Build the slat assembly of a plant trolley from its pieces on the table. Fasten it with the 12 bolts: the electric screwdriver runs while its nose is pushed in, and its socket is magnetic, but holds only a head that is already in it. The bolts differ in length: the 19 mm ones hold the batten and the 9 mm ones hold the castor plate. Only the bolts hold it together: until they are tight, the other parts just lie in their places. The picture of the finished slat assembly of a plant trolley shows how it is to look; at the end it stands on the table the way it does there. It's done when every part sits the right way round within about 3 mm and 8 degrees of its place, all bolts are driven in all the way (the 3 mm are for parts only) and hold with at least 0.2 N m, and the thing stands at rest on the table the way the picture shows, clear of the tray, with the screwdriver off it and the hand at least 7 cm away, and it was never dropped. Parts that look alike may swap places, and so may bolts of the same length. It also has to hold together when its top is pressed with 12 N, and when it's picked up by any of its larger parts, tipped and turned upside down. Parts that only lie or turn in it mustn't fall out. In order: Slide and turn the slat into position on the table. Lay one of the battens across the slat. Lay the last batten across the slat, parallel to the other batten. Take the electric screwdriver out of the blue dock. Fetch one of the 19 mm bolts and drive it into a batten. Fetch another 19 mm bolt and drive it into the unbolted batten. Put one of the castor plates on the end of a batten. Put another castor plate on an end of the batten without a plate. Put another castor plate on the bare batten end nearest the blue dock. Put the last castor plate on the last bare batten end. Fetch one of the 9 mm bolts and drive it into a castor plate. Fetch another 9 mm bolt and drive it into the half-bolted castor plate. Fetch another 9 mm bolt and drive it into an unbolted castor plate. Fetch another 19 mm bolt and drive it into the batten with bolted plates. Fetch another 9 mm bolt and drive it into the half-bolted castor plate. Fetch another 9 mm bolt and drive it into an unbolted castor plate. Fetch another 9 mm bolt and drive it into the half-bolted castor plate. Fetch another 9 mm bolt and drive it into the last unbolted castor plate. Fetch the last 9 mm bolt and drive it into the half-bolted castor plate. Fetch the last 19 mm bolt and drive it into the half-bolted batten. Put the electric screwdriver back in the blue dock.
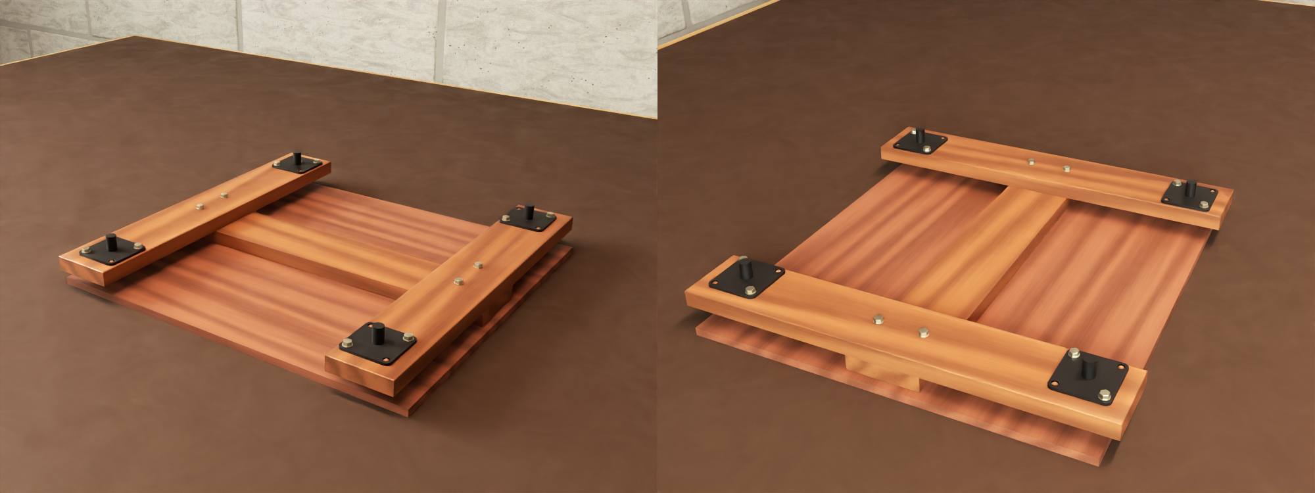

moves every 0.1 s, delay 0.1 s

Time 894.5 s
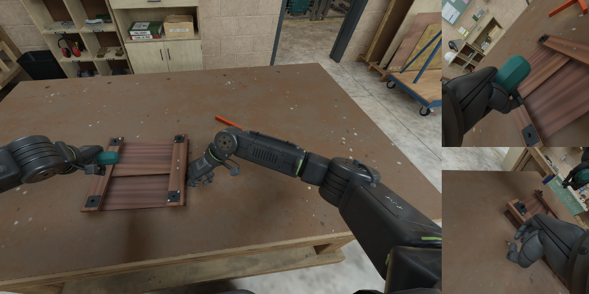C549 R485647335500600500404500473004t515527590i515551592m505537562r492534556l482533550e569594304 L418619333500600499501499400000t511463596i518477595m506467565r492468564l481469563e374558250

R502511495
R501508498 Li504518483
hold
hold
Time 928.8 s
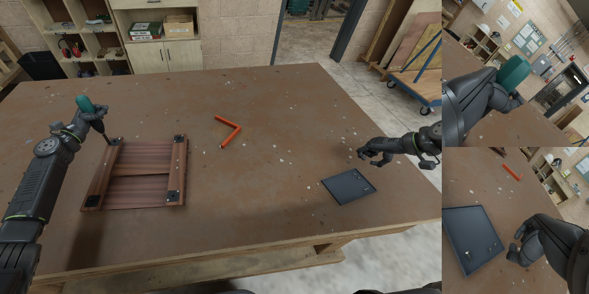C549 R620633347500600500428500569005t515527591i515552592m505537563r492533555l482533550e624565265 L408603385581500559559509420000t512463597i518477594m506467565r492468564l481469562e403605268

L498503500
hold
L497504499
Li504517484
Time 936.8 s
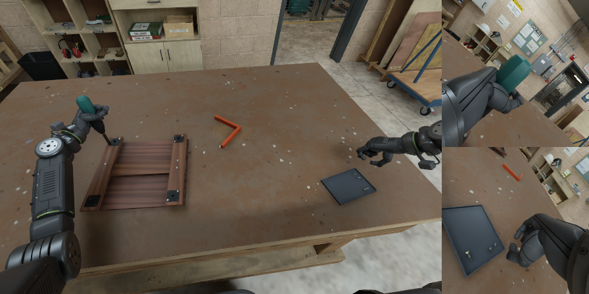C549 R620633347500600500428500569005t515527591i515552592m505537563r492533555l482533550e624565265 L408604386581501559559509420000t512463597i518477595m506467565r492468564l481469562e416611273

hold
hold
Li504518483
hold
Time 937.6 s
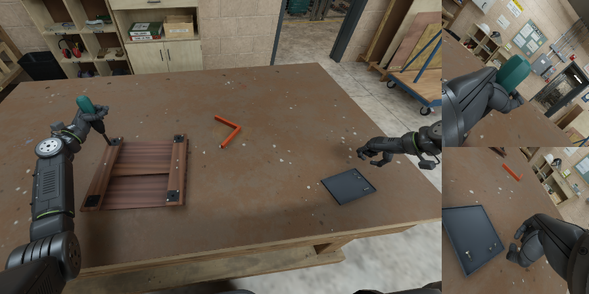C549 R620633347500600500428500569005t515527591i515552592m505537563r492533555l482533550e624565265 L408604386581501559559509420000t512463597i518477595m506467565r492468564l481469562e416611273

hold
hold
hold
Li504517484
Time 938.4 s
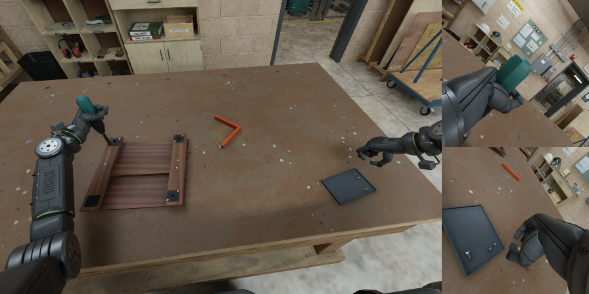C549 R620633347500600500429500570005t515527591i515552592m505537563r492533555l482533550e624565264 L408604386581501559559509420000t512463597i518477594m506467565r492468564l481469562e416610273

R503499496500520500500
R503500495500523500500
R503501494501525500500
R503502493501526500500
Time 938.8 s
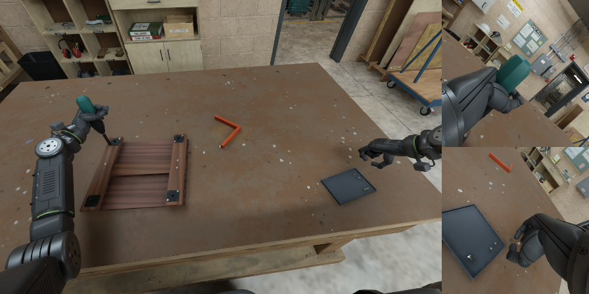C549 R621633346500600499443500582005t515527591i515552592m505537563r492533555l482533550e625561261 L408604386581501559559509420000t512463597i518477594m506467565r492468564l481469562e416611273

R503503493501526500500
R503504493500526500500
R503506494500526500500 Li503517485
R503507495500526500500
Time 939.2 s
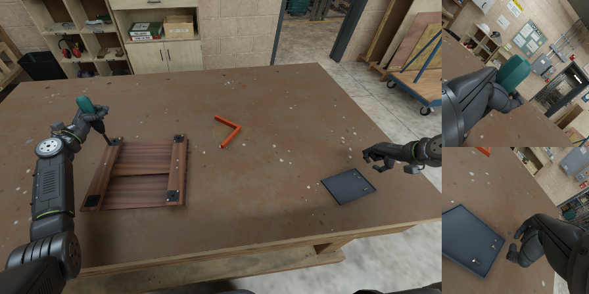C549 R623634344500600500469500595005t515527591i515552592m505537563r492533555l482533550e626557257 L408604386581501559559509420000t512463597i518477594m506467565r492468564l481469562e416611273

R503508495501526500500
R503510494501526500500 Li504519482
R503511494501525500500 Li504519481
R503511494500524500500
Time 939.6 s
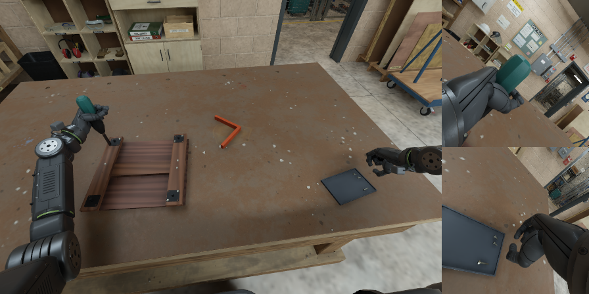C549 R624637343500600500497500600005t515527591i515552592m505537563r492533555l482533550e627555255 L408604386581501559559509420000t511463597i518476595m506467565r492468564l481469562e416611273

R502512496500520500500 Li504519482
R501515497500514500500 Li504517484
R500515498501508500500
Li504518483
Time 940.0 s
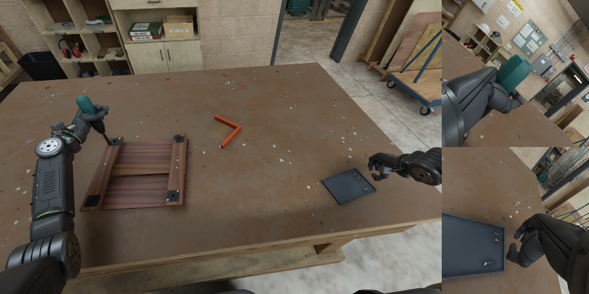C549 R625641341499600500519500598005t515527591i515552592m505537563r492533555l482533550e627556256 L408604386581501559559509420000t512463597i518477595m506467565r492468564l481469562e416610273

hold
hold
hold
hold
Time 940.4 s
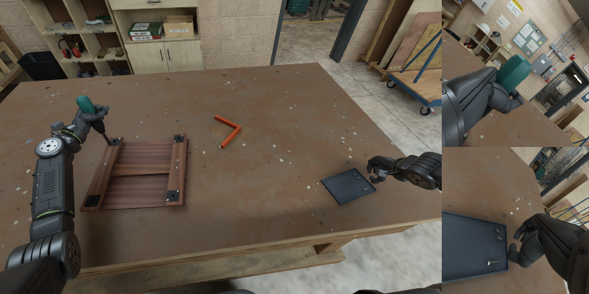C549 R625644341499600500522500597005t515527591i515552592m505537563r492533555l482533550e627557256 L408604386581501559559509420000t512463597i518477595m506467565r492468564l481469562e416610273

hold
hold
hold
hold
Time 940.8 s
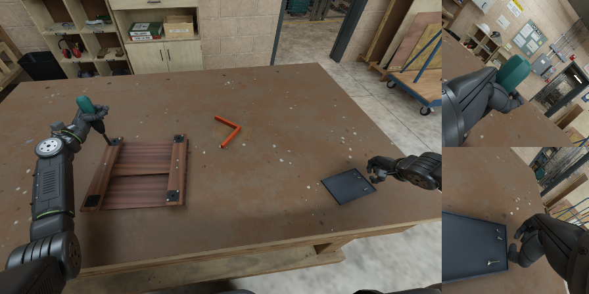C549 R625644341499600500522500597005t515527591i515552592m505537563r492533555l482533550e627557256 L408604386581501559559509420000t512463597i518477595m506467565r492468564l481469562e416611273

hold
hold
Li504517484
hold
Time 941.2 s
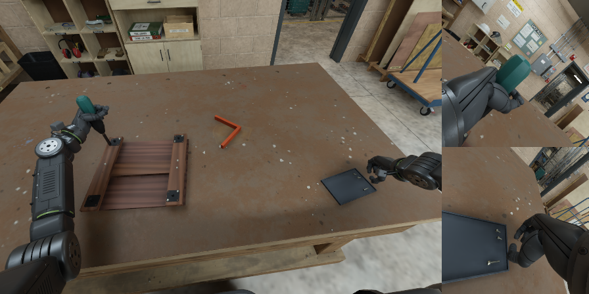C549 R625644341499600500522500597005t515527591i515552592m505537563r492533555l482533550e627557256 L408604386581501559559509420000t512463597i518477594m506467565r492468564l481469562e416610273

R497500500
R493503501500501499500
R487506502500502499500
R484509503500503500500
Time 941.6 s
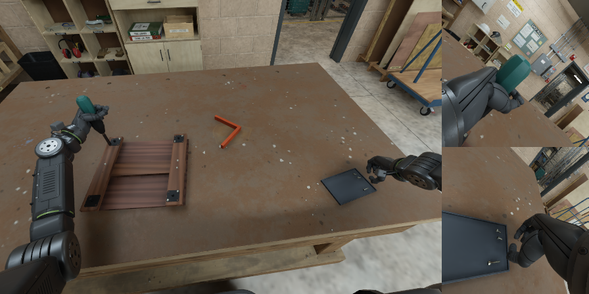C549 R625644341500600500523500597005t515527591i515552592m505537563r492533555l482533550e627558256 L408604386581501559559509420000t512463597i518477594m506467565r492468564l481469562e416610273

R484511503
R489512502500502500500
R493511501
R497507500 Li503517485
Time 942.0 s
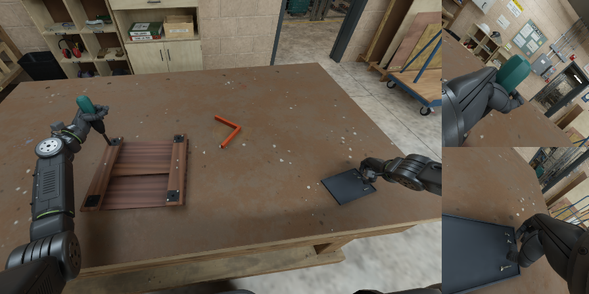C549 R621648342499600500525500597005t515527591i515552592m505537563r492533555l482533550e626561258 L408604386581501559559509420000t512463597i518477594m506467565r492468564l481469562e416610273

R499504500
R499501500
Li504519482
hold
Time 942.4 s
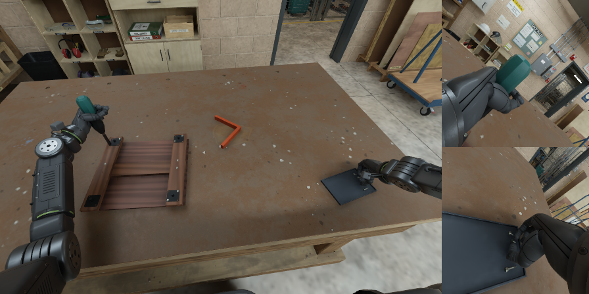C549 R620650342500600501526500597005t515527591i515551591m505537563r492533555l482533550e626562259 L408604386581501559559509420000t511463597i518476596m506467565r492468564l481469562e416611273

hold
Ri499500501
hold
hold
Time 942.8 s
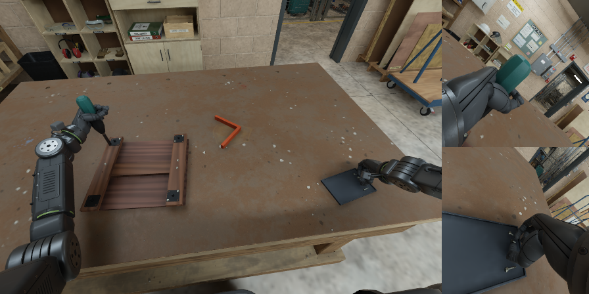C549 R620650342500600501526500597005t515527591i515551591m505537563r492533555l482533550e626562259 L408604386581501559559509420000t512463597i518477595m506467565r492468564l481469562e417611273

hold
Li504518483
hold
Ri500499500
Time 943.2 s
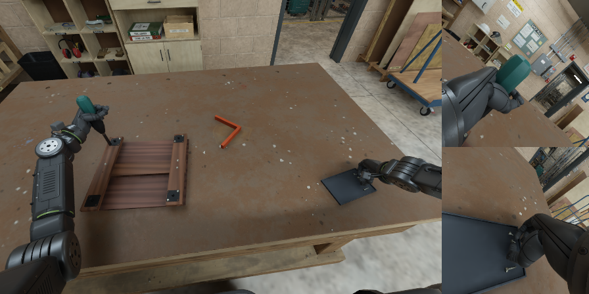C549 R620650342500600501526499597005t515527591i515551592m505537563r492533555l482533550e626562259 L408604386581501559559509420000t512463597i518477595m506467565r492468564l481469562e417611273

Rt500502499i500498499
Rt500504498i501496498m500500498r500501498l501500498
Rm500500497r500500497
hold
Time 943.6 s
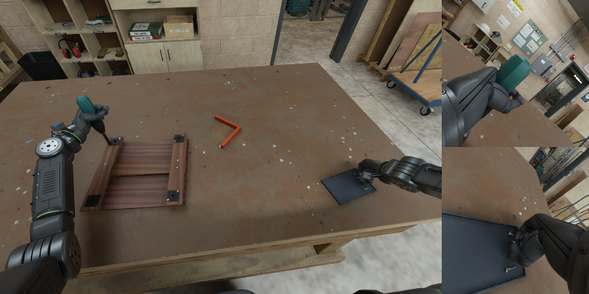C549 R620650342500600501526499597003t515529590i515550591m505537562r492534555l482533550e626562259 L408604386581501559559509420000t512463597i518477595m506467565r492468564l481469562e417611273

Rm500500497r500500498l500500498
Rt500501500i500499500m500500497r500500498l500500498
Ri500499500
Rt500501500i500499500m500500497r500501498l500501498 Li504517484
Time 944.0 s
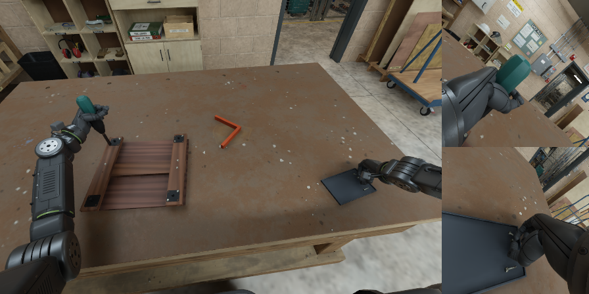C549 R620650342500600501526500597000t515531589i516548590m505537558r492534552l482533547e626562259 L408604386581501559559509420000t512463597i518477594m506467565r492468564l481469562e416611273

Rt500501500i500499500
R499500500i500499500
Rt500501500
Ri500499500
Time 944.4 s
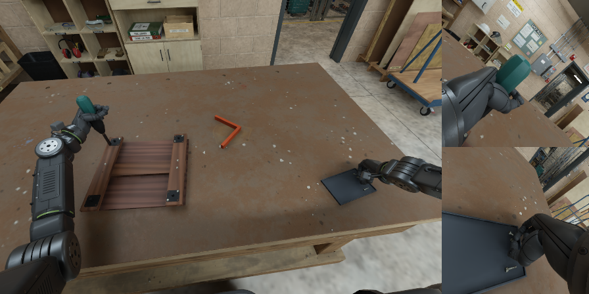C549 R620650342500600500526500597000t515532589i516546590m505537556r492535550l482534545e626562259 L408604386581501559559509420000t512463597i518477594m506467565r492468564l481469562e416611273

R499500499t500501500i500499500
R499499500t500501500
Rt500501500i500499500
R499499500t500501500
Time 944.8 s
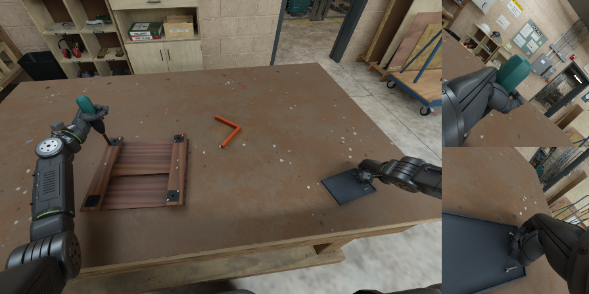C549 R620650342500600500526500597000t515533589i516545590m505537555r492535550l482534545e626562259 L408604386581501559559509420000t512463597i518477594m506467565r492468564l481469562e417611273

Rt500501500
hold
Ri500499500 Li503517485
hold
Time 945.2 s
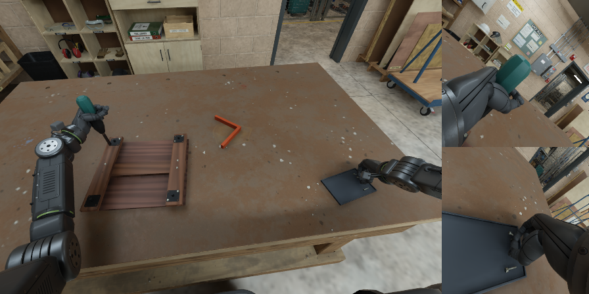C549 R620650342500600500526500597000t515533589i516545590m505537555r492535550l482534545e626562259 L408604386581501559559509420000t512463597i518477594m506467565r492468564l481469562e416611273

hold
R499500500t500502499 Li504519482
hold
hold
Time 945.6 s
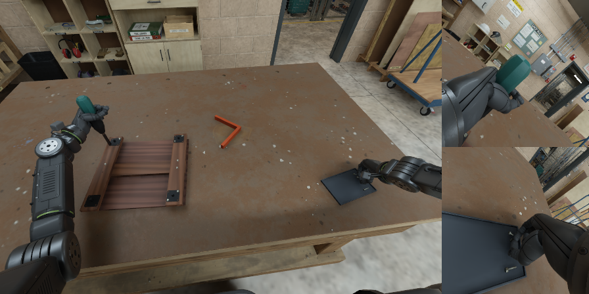C549 R620650342500600500526500597000t515533589i516545590m505537555r492535550l482534545e626562259 L408604386581501559559509420000t511463597i518476595m506467565r492468564l481469562e416611273

hold
hold
hold
hold
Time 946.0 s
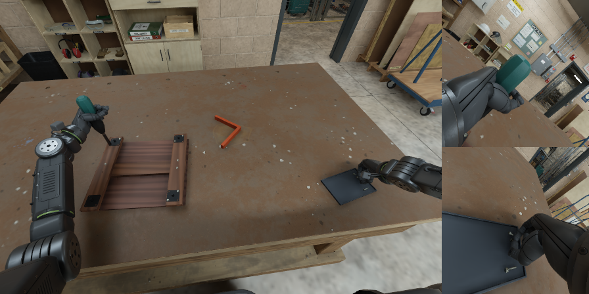C549 R620650343500600500526500597000t515533589i516545590m505537555r492535550l482534545e626563259 L408604386581501559559509420000t512463597i518477595m506467565r492468564l481469562e417610273

Li504518483
hold
hold
hold
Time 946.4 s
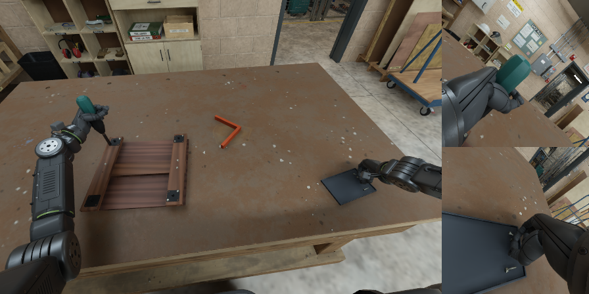C549 R620650343500600500526500597000t515533589i516545590m505537555r492535550l482534545e626563259 L408604386581501559559509420000t512463597i518477595m506467565r492468564l481469562e417610273

R499500499500503500500
R498499498499506500500
R498499498499512500500
R498499498500517500500i500498500
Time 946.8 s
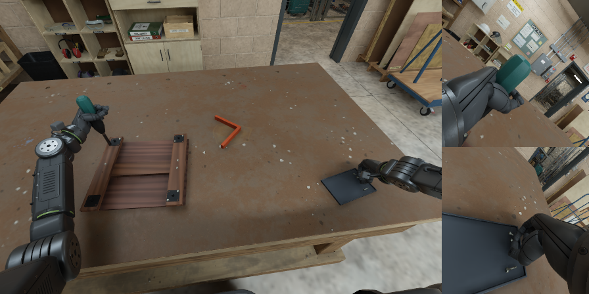C549 R620650342499600500528500596000t515533589i516545590m505537555r492535550l482534545e626563259 L408604386581501559559509420000t512463597i518477595m506467565r492468564l481469562e417610273

R499499498500521499500
R499499497500524499500
R499500497500525499500 Li504517484
R499500497500526500500
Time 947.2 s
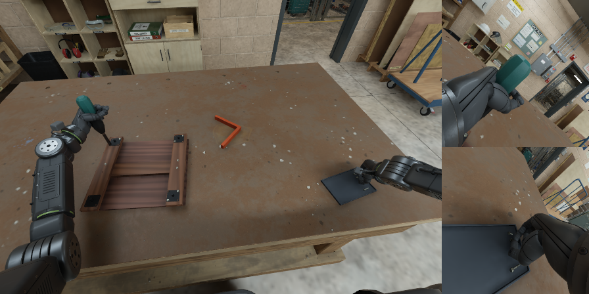C549 R620650342500600500547500588000t515533589i516544591m505537555r492535550l482534545e625564260 L408604386581501559559509420000t512463597i518477594m506467565r492468564l481469562e417611273

R499500497500526500500
R499500497500526500500
R498500498500526500500
R498500498500526500500
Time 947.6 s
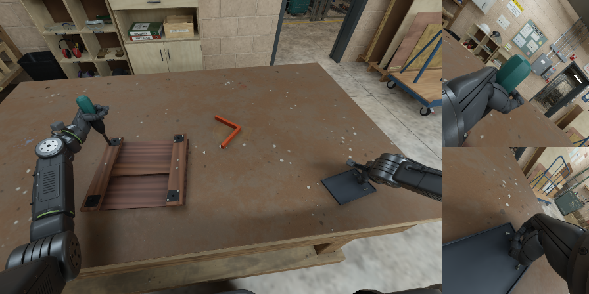C549 R620650341500600500569500572000t515534589i516544591m505537555r492535550l482534545e625567261 L408604386581501559559509420000t512463597i518477594m506467565r492468564l481469562e417611273

R498500498499526500500
R498500498499526500500
R498500498499526499500t500502500
R498500497500526499500
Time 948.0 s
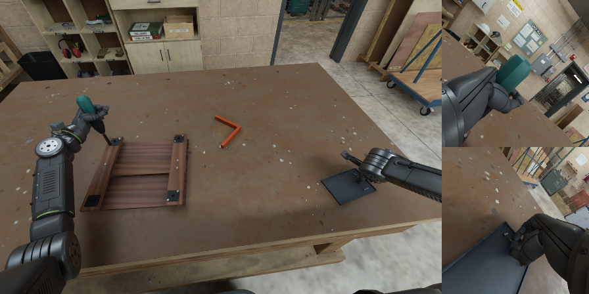C549 R620649340499600500587500550000t515534589i516544591m505537555r492535550l482534545e623571264 L408604386581501559559509420000t512463597i518477594m506467565r492468564l481469562e417611273

R499499500500496500500
Li503517485
Ri500498499
hold
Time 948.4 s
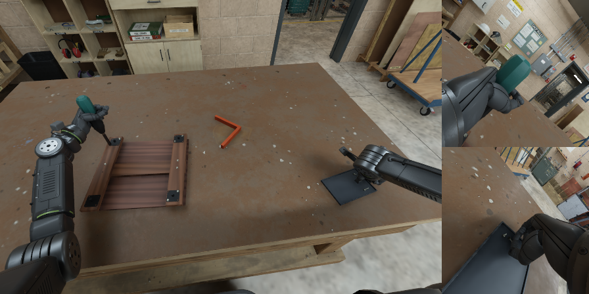C549 R620649340500600500591500542000t515534590i516544591m505537555r492535550l482534545e622572265 L408604386581501559559509420000t512463597i518477594m506467565r492468564l481469562e417611273

Li504519482
hold
R498499500500501500500
R498499499500504500500
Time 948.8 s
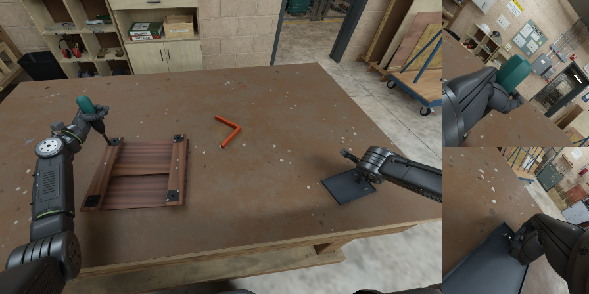C549 R620649340499600500589500546000t515534590i516544591m505537555r492535550l482534545e623572264 L408604386581501559559509420000t511463597i518477595m506467565r492468564l481469562e416610273

R498499499500509499500
R498499499500516499500
R498499499500520499500
R497499499500523500500e493506515 Li504518483
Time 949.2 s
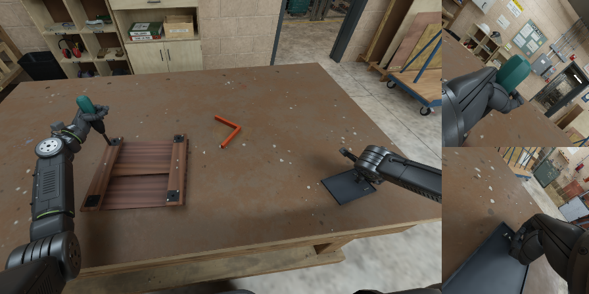C549 R620649340500600500592500539000t515534590i516544591m505537555r492535550l482534545e622573265 L408604386581501559559509420000t512463597i518477595m506467565r492468564l481469562e416611273

R496500499500523500500e493492524
R496500499500524500500e492479531
R498499498500524500500e490472535
R500498498499525499500e488471534
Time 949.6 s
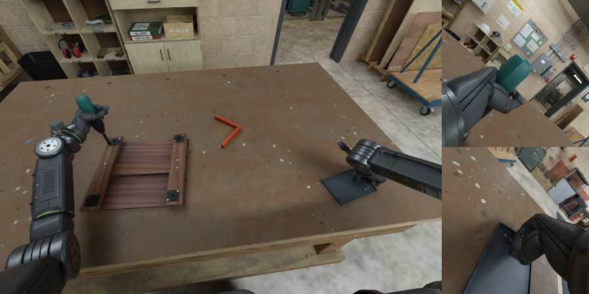C549 R619650340499600501599501516000t515534590i516544591m505537555r492535550l482534545e620572272 L408603386581501559559509420000t512463597i518477595m506467565r492468564l481469562e416611273

R501497497499526499500e487474533
R501497498499526499500e485478531
R501497498500526499500e485482528
R500497499500526499500e484485526
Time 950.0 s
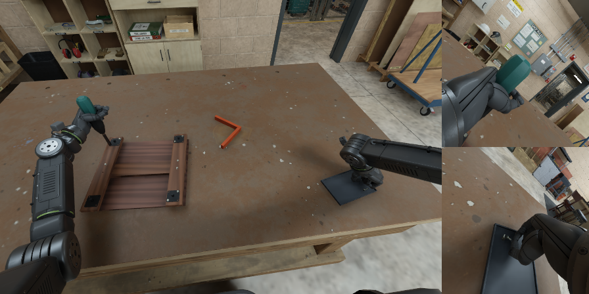C549 R619650339499600500599501488000t515534590i516544591m505537555r492535550l482534545e616564282 L408604386581501559559509420000t512463597i518477595m506467565r492468564l481469562e416611273

R499498499500526499500e484488524
R499498499499525499500e484491522 Li504517484
R499498499499522500500e485494519 Le503502501
R498498500499517500500
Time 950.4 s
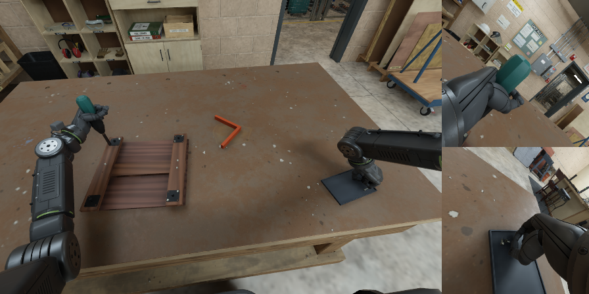C549 R619649339500600501592500461000t515534590i516544591m505537555r492535550l482534545e612559289 L408603386581501559559509420000t512463597i518477594m506467565r492468564l481469562e416611273

R498499500500512500500 L499504498
Rt500499500i500501500m500500502r500500501l500500501
Rt500495501i499505501r500500503l501499502
R499499499t500493501i499507501m500500506l501498503
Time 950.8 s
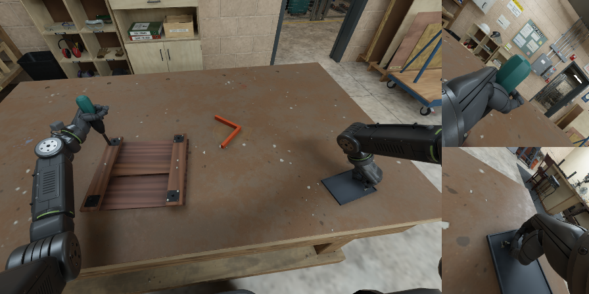C549 R619649339500600500585500447000t514534590i516544591m505537556r492535550l482534545e609559292 L408603386581501559559509420000t512463597i518477594m506467565r492468564l481469562e417611273

Rr500500503
Rm500500504l500500501
Rt500499500r500500502l500500501
Rm500500501
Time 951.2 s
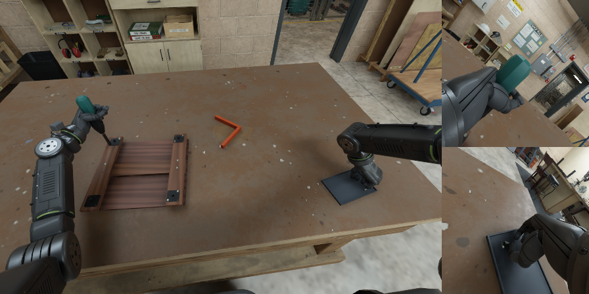C549 R619649338500600500584500446004t514528591i515551592m505537561r492534554l483532548e609559292 L408603385581501559559509420000t512463597i518477594m506467565r492468564l481469562e417611273

Rl500500501 Li503517485
Rr500499501 L499505499
R499497500e497496503
R499491500l500500501 Li504519482e503500501
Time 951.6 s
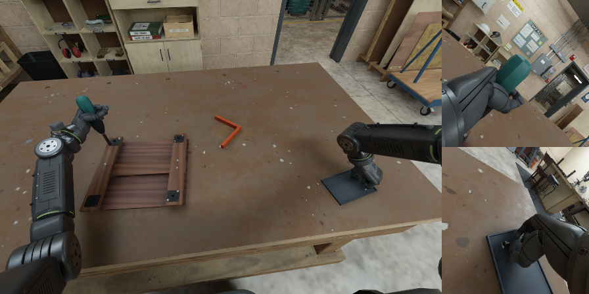C549 R619649338500600500584500446004t514528591i515551592m505537562r492534555l482532549e609559292 L408603385581501559559509420000t511463597i518476595m506467565r492468564l481469562e417611273

R498486500500499500500e499486502
R498487500500494500500 Le502504500
R499490500500489500500e503488498 L500505498
R499495500500483500500
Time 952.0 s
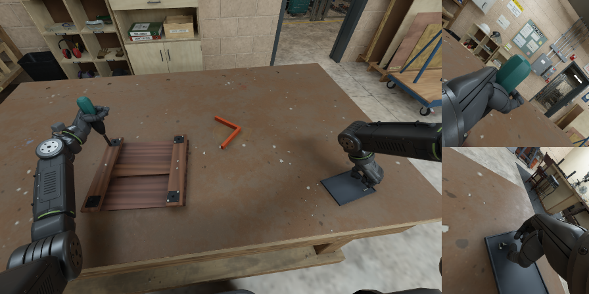C549 R619648339500600500585500447004t514528591i515551592m505537562r492534556l482532550e609557292 L408605386581501559559509420000t511463597i518477595m506467565r492468564l481469562e417611273

R499496501500479500500
R499498501500476500500
R499499501500475499500 Li504518483
R499499501500474499500e512502484
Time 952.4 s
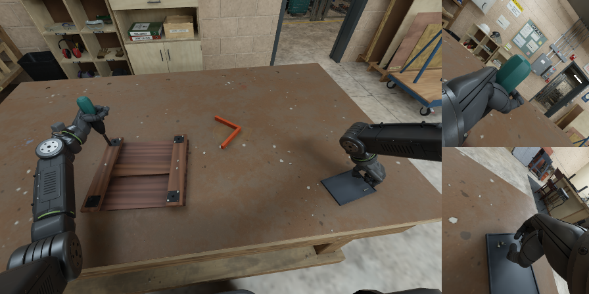C549 R619646339499600500594501466004t514528591i515551592m505537562r492534556l482532550e611554290 L408604385581501559559509420000t512463597i518477595m506467565r492468564l481469562e417611273

R499498501500474500500e514506480
R499498501500474500500
R499499501500474500500e515508477
R499499501500475500500 Le503499501
